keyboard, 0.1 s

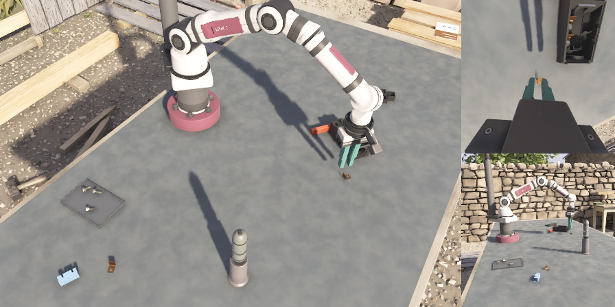R 319 827 740, 3 100 8, 97 -5 24, 14. Camera 880, 0 73 68, 100 0 0

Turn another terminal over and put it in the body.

> d1 r2 s3 k1 q1 j1
